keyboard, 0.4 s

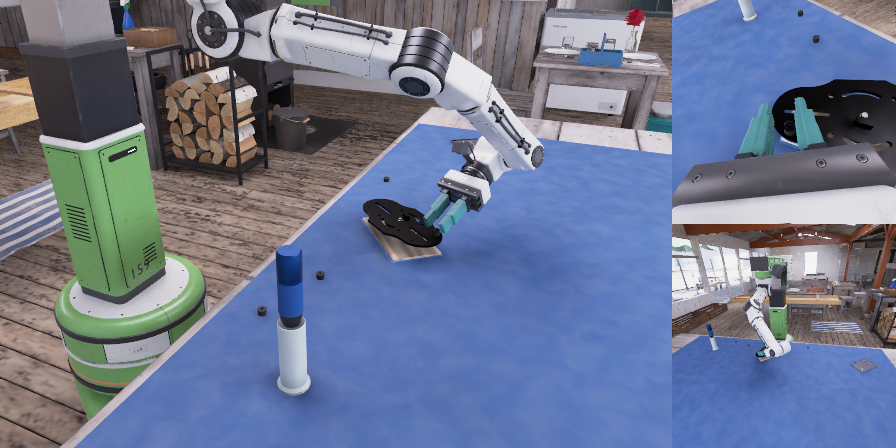R 209 485 955, -64 47 -61, -69 0 73, 28. Base. Camera 557, 0 46 89, 100 0 0

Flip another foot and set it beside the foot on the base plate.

> a12 r16 s37 i6 q16 l4 z10
